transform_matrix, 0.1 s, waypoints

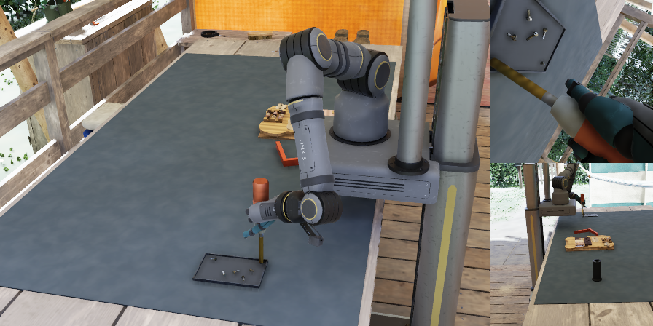R 249 285 119, 31 -87 -39, 93 36 -8, 0, tips 57 79 65, 17 26 68, 4 21 56. Base. Camera -45 1407 831, 25 -85 -46, -97 -26 -4
matrix: -0.210 0.928 0.307 0.249 0.343 0.364 -0.866 0.285 -0.916 -0.077 -0.395 0.119; gripper: 0.000; thumb: 0.057 0.079 0.065; index: 0.017 0.026 0.068; middle: 0.004 0.021 0.056
base: 0.000 0.000 0.000

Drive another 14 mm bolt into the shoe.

matrix: -0.218 0.929 0.300 0.252 0.351 0.362 -0.864 0.285 -0.911 -0.083 -0.404 0.131; thumb: 0.054 0.080 0.068; index: 0.018 0.025 0.060; middle: 0.005 0.025 0.051
base: 0.000 0.001 0.000
